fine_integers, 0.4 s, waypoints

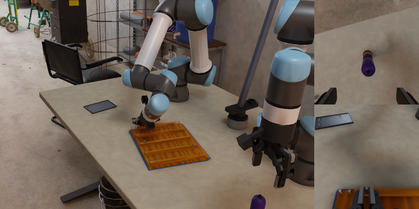R 436 -168 811, -19 -71 -68, -97 25 0, 7. L 543 581 1056, 1 0 -100, -26 -97 0, 85. Camera 1157 989 1547, -51 -75 -43, -83 55 4
43636,-16772,81055,14748,-19094,6416,651,54278,58074,105645,-31145,4084,-83,8540

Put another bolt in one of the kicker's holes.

43641,-16769,80607,14749,-19095,6417,652,54267,58090,105648,-31161,4085,-15,8540
